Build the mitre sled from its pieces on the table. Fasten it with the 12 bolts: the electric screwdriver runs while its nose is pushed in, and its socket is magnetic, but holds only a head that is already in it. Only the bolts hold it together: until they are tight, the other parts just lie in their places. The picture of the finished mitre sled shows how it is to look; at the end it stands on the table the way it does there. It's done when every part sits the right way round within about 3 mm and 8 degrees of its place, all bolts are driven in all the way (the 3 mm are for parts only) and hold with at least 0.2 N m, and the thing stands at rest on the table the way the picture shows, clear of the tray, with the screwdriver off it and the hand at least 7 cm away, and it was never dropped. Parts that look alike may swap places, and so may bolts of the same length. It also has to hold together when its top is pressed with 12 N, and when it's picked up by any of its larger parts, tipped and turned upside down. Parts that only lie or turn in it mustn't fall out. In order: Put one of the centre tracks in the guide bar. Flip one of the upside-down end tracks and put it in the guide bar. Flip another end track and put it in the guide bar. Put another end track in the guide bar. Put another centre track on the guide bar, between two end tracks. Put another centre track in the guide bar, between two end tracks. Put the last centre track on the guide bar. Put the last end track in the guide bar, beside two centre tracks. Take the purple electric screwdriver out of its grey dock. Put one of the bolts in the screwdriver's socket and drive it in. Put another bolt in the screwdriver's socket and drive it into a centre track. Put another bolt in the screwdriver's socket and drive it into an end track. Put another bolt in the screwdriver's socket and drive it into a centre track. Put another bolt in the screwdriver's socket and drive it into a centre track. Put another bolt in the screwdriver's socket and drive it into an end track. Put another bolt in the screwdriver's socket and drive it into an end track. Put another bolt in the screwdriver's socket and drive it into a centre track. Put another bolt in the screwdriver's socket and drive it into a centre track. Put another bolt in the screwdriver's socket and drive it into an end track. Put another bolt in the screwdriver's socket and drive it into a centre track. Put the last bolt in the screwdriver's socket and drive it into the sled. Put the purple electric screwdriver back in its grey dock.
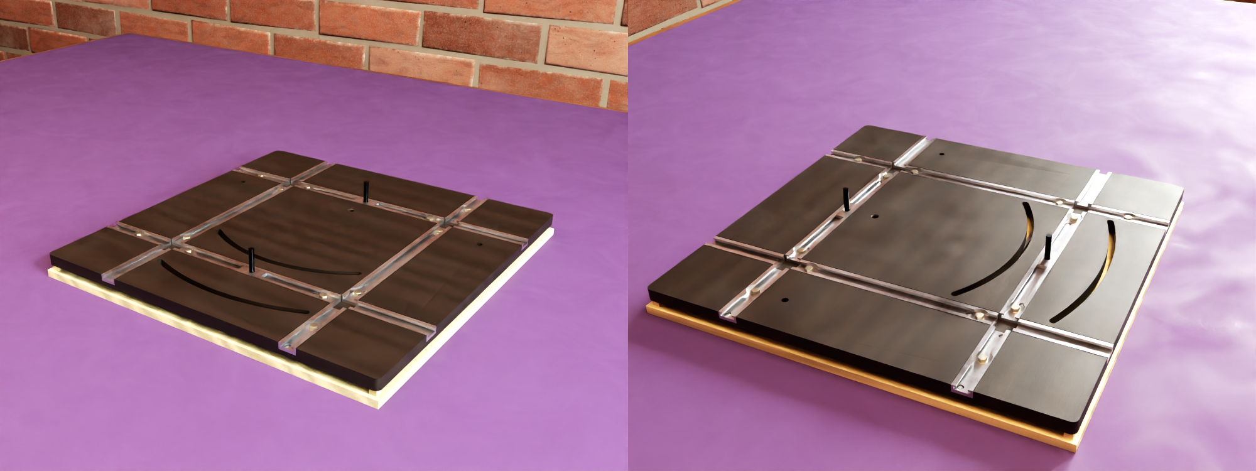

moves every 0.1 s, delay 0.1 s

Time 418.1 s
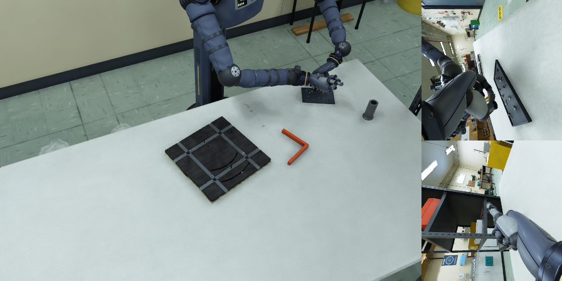C550 R637792585588466532543536417000t566595580i522537571m505531562r489529561l471543573e517774564 L624831602500560420600500499000t519459606i519450607m507455563r490457556l478458551e633772709

L499501499t499496497i500502498m500500502r500501502l500501501
L499502500t499502499i500496500m500501505r500501504l501501503
L499504502t499506500i499491501m500503508r500503507l501502507
L499507505t498507501m499501509r500502508l500502504
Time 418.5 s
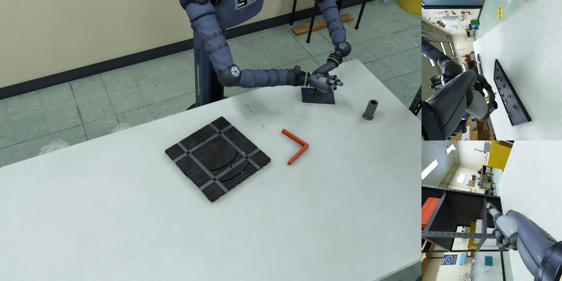C550 R637792585588466532544536417000t566595580i522537571m505531562r489529561l471543573e517774564 L624832602500559420600500499000t519460605i519448606m507456566r490458559l478459553e632772709

Ri500500496 L499510506t498507502i498493502r500501505l500501502
Rm500501496 L500510506t499502501i499496501r500500502l500500502
Rr500501497 L500507504i500499500m500500502r500500501
L499505503r500500501
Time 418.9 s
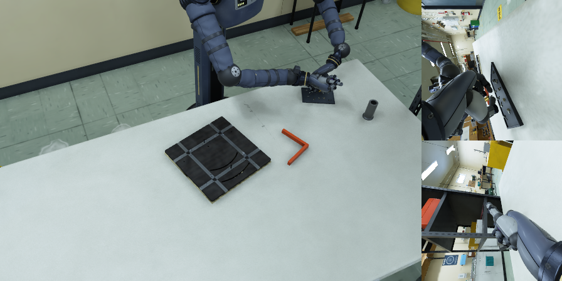C550 R637792586588465531543536418000t566595580i522536570m505531562r489529561l471543573e517775565 L624836604500560420600500499003t517466607i518439608m506456573r490460565l478461557e631773709

Ll500500501
Rr500501497 Li500501500
hold
Ll501500501
hold
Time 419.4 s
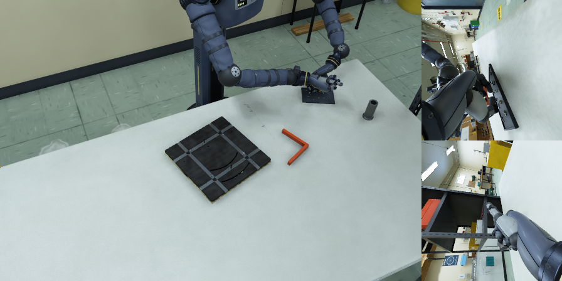C550 R637792585588464531543536418000t566595580i522536570m505531562r489529560l471543573e517775565 L624837604499560420600500499002t517466607i518440608m506457574r490460566l479460559e631773710

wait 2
Lt500499500i500501500
R500497498 L500498503t500498499i500503499m500500499
R499494496 L500496505t501496498i501505498m500500497r500500498l500500498
R495489491499501501500e495492490 L500494506501498500500t500499500i500501500m500499500r499500500l500501500
R489486487498502502500 L501491506503495500500t500501500r500500501
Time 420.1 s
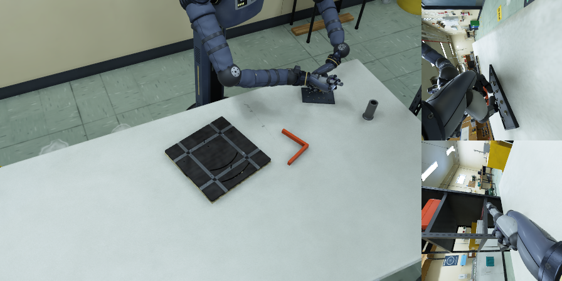C550 R637791584588465531543536418000t566595580i522536570m505531562r489529560l471543573e516773563 L624836606500560420600500500000t518463606i519443607m506457572r490460565l479460559e631772712

R475487483496504503500 L503490503505491501500i499498501r500500501
R461490481494506504500e467493479 L504489497507487501500m500500501
R454493480493507504500 L505489492508486501500
R452494480493508504500e461491481 L506490491509486502500
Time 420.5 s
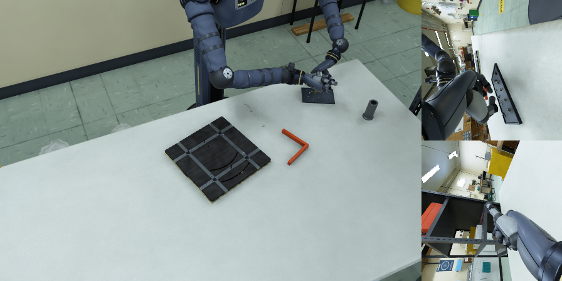C550 R624786576592471526535532412000t566595580i522536570m505531562r489529560l471543573e503770554 L626831606511567426599500515001t517465606i518442608m506456574r490460566l479461559e634767714

R452496480493508504500 L506491491509486502500
R453496481492508504500 L506491491510485503500
R452496482492508503500e461490491 L506490490510485504500
R452495482492508503500 L507490490510486505500
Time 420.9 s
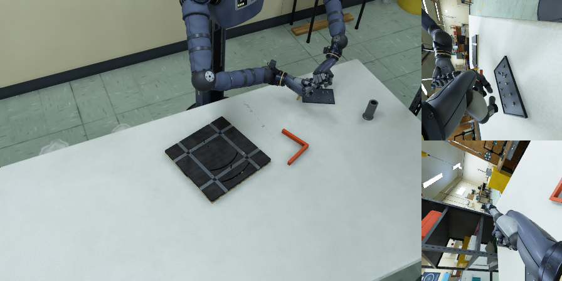C550 R604784567596479518523524405000t566595580i522536570m505531562r489529560l471543573e485766548 L629828602523577440593500536001t517465606i518441608m506456574r490460566l479461559e639762710

R452496482493508503500 L507491491511487505500
R452498483493508503500e461488498 L507492491511487506500
R451498482492508502500r500501497 L508492491511487507500
R449496481492509502500 L508492491511488507500
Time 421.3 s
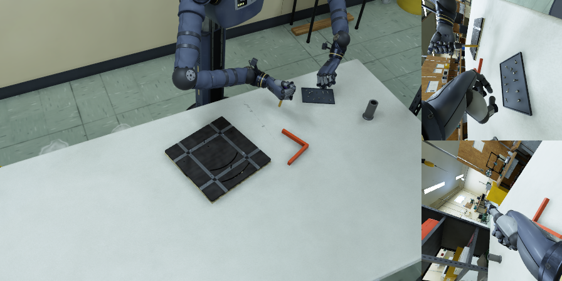C550 R583783559599485508510514401000t566595580i522536570m505531562r489529560l471543573e468760547 L633825599526587458584501554001t517465606i518441608m506456574r490460566l479461559e642759704

R449496481493509502500e460483503 L508493490511489508500
R451495482493508502500 L508493490511489509500
R452495482492508502500 L509493490511489510500
R452497483492509501500 L509494491511490510500
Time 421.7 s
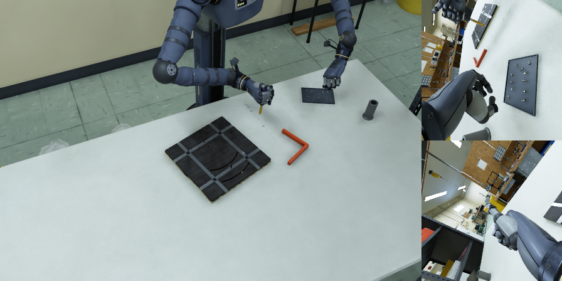C550 R561782550599489497497502400000t566595580i522536570m505531562r489529560l471543573e450753549 L636822595520595477574501567001t517465606i518441608m506456574r490460566l479461559e643758696

R452497483493509501500 L509495491511491510500
R453497483493508501500e473480508 L509496491510491511500
R454498483493508500500 L508498492509493510500e501497480
R457500483493508500500r500501497 L506502494507495507500
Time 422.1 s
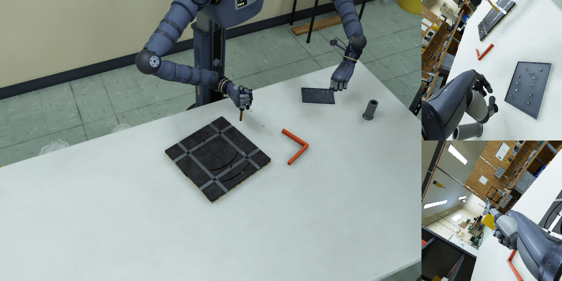C550 R540780542598489485484491402000t566595580i522536570m505531562r489529560l471543573e438745553 L639820592505600494564501577001t517465606i518441608m506456574r490460566l479461559e644758687

R465506487495507501500 L504504496504496504500
R477511491496505501500 L501506499
R489515495 L501504499
R497518498 L500502500500500500500
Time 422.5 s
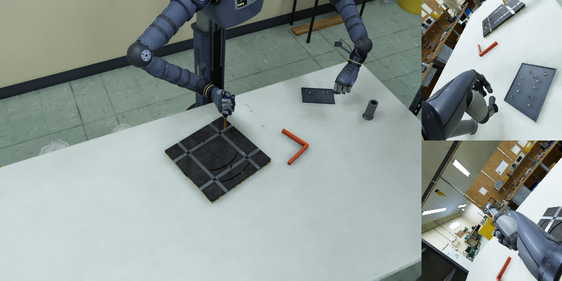C550 R527784536597488477476484404000t566595580i522536570m505531561r489529560l471543573e434743555 L641822591500600500560500580001t517465606i518441608m506456574r490460566l479461559e644758684

R500516500
R501510500
R501504500
R500501500
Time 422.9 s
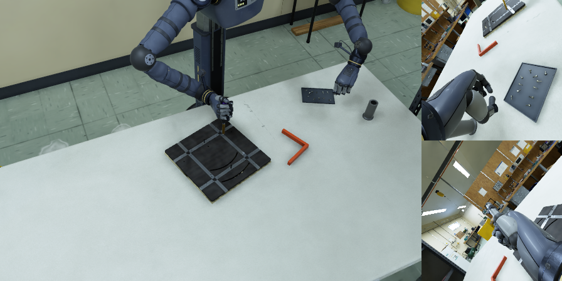C550 R527790536597488477476484404000t566595580i522536570m505531561r489529560l471543573e437747555 L641822591500600500560500580001t517465606i518441608m506456574r490460566l479461559e644758684

hold
hold
hold
hold
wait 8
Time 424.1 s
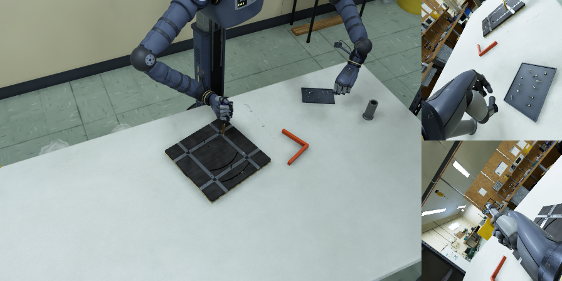C550 R527790536597488477475484404000t566595580i522536570m505531561r489529560l471543573e437747555 L641822591500600500560500580001t517465606i518441608m506456574r490460566l479461559e644758684

hold
hold
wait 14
R500501500
R499502500
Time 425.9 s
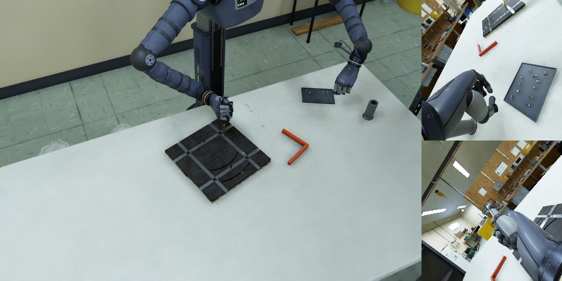C550 R527790536597488477475484404000t566595580i522536570m505531561r489529560l471543573e437747555 L641822591500600500560500580001t517465606i518441608m506456574r490460566l479461559e644758684

R499502501
R500502501
R500502501
R499502500
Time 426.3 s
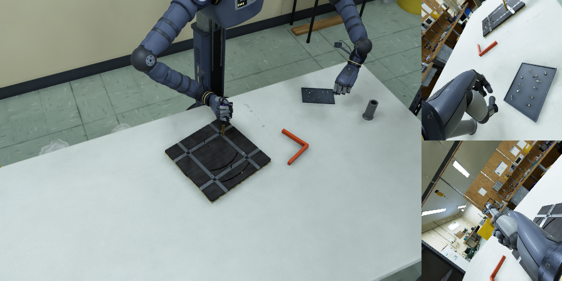C550 R527791536597488477475484404000t566595580i522536570m505531561r489529560l471543573e437747555 L641822591500600500560500580001t517465606i518441608m506456574r490460566l479461559e644758684

R499503500
hold
R500503499
hold
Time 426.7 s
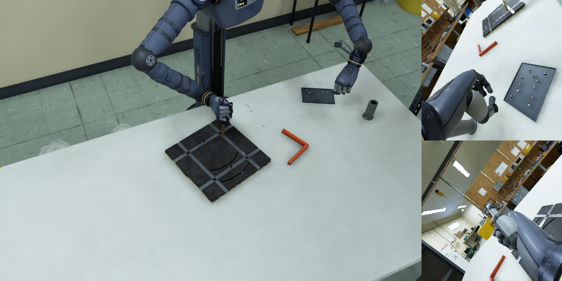C550 R527791536597488477475484404000t566595580i522536570m505531561r489529560l471543573e437747555 L641822591500600500560500580001t517465606i518441608m506456574r490460566l479461559e644758684

R499502500
hold
hold
hold
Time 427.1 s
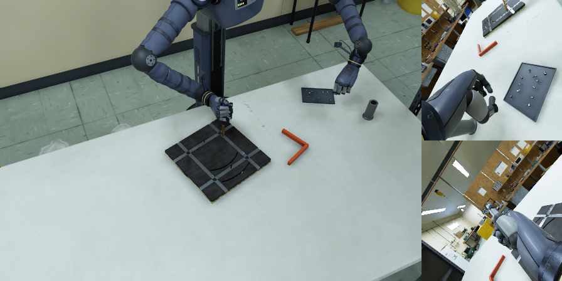C550 R527791536597488477475484404000t566595580i522536570m505531561r489529560l471543573e437747555 L641822591500600500560500580001t517465606i518441608m506456574r490460566l479461559e644758684

hold
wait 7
R499501500
R499500500
R499499500
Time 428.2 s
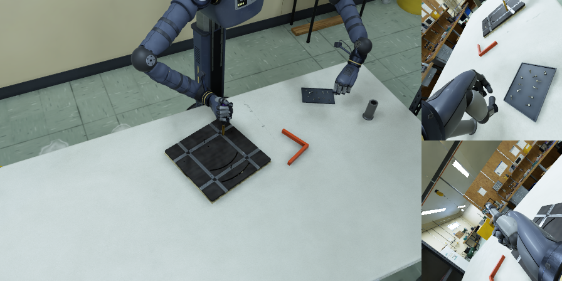C550 R527791536597488477475484404000t566595580i522536570m505531561r489529560l471543573e437747555 L641822591500600500560500580001t517465606i518441608m506456574r490460566l479461559e644758684

R499498500
hold
hold
R500500501
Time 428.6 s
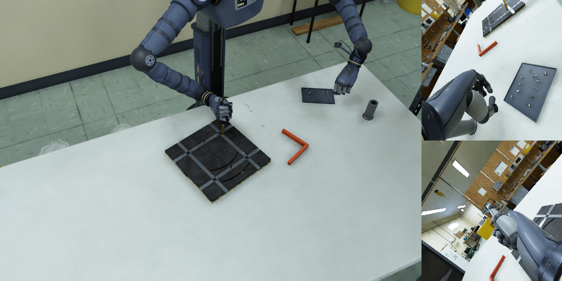C550 R526791536597488477475484404000t566595580i522536570m505531561r489529560l471543573e437747555 L641822591500600500560500580001t517465606i518441608m506456574r490460566l479461559e644758684

R500502501
R500503500
hold
R500500500
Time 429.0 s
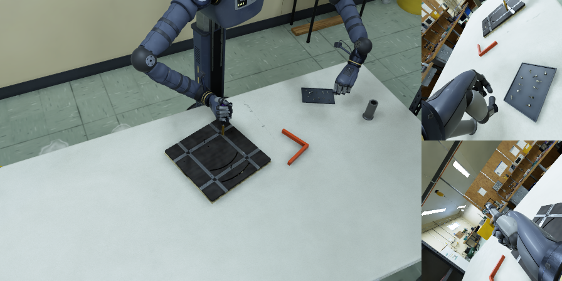C550 R526792536597488477475484404000t566595580i522536570m505531561r489529560l471543573e437748555 L641822591500600500560500580001t517465606i518441608m506456574r490460566l479461559e644758684

R500500501
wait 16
R500500500
R500501500
R500502500
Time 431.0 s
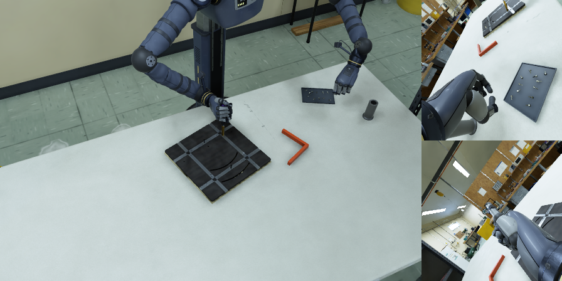C550 R526792536597488477475484404000t566595580i522536570m505531561r489529560l471543573e437748555 L641822591500600500560500580001t517465606i518441608m506456574r490460566l479461559e644758684

R500503500
R500504500
R500505500
R500505500
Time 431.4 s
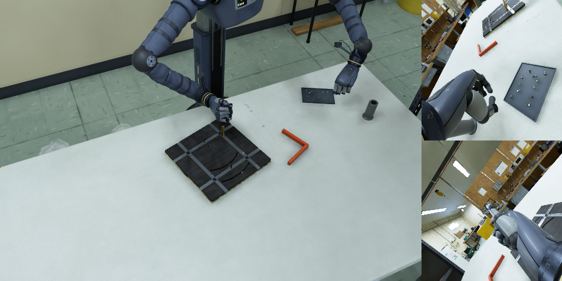C550 R526793536597488477476484404000t566595580i522536570m505531561r489529560l471543573e438748555 L641822591500600500560500580001t517465606i518441608m506456574r490460566l479461559e644758684

R500504500
R500504500
hold
R499504500
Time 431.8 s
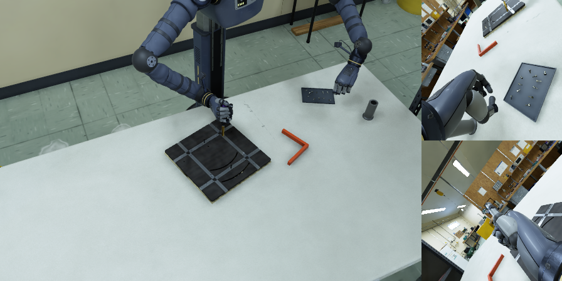C550 R527793536597489477476483404000t566595580i522536570m505531561r489529560l471543573e438749555 L641822591500600500560500580001t517465606i518441608m506456574r490460566l479461559e644758684

hold
R499504500
hold
R499504500
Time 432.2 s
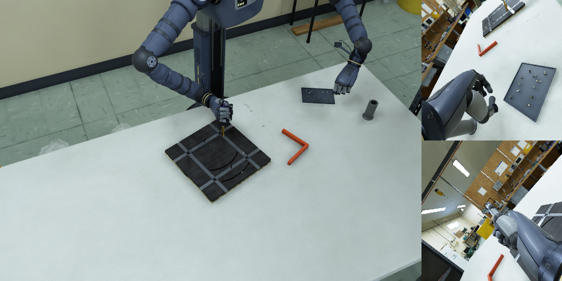C550 R527793536597489477476483404000t566595580i522536570m505531561r489529560l471543573e438749555 L641822591500600500560500580001t517465606i518441608m506456574r490460566l479461559e644758684

hold
R500504500
hold
hold
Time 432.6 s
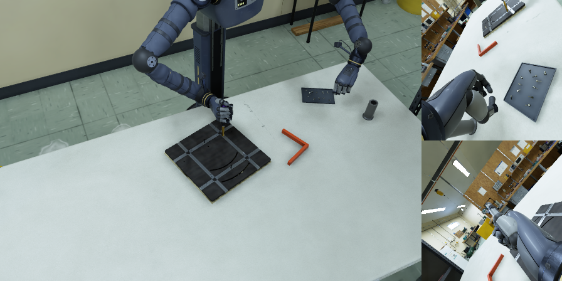C550 R527794536597489477476483404000t566595580i522536570m505531561r489529560l471543573e438749555 L641822591500600500560500580001t517465606i518441608m506456574r490460566l479461559e644758684

R499504500
hold
hold
hold
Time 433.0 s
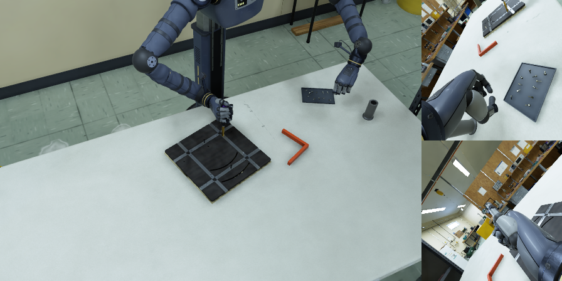C550 R527794536597489477476483404000t566595580i522536570m505531561r489529560l471543573e438749555 L641822591500600500560500580001t517465606i518441608m506456574r490460566l479461559e644758684

hold
hold
hold
hold
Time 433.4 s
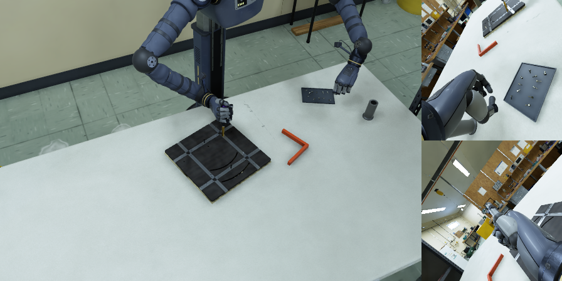C550 R527794536597489477476483404000t566595580i522536570m505531561r489529560l471543573e438749555 L641822591500600500560500580001t517465606i518441608m506456574r490460566l479461559e644758684

hold
hold
hold
hold
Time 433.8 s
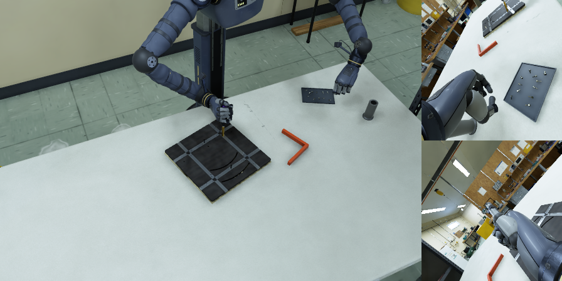C550 R527794536597489477476483404000t566595580i522536570m505531561r489529560l471543573e438749555 L641822591500600500560500580001t517465606i518441608m506456574r490460566l479461559e644758684

hold
hold
hold
hold
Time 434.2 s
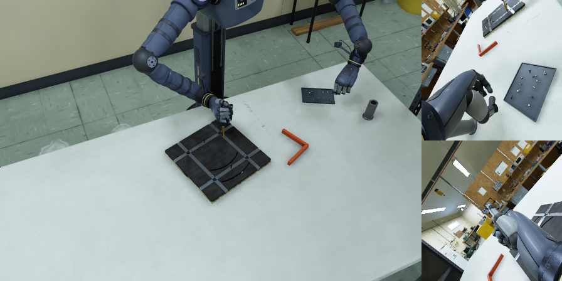C550 R527794536597489477476483404000t566595580i522536570m505531561r489529560l471543573e438749555 L641822591500600500560500580001t517465606i518441608m506456574r490460566l479461559e644758684

hold
hold
hold
hold
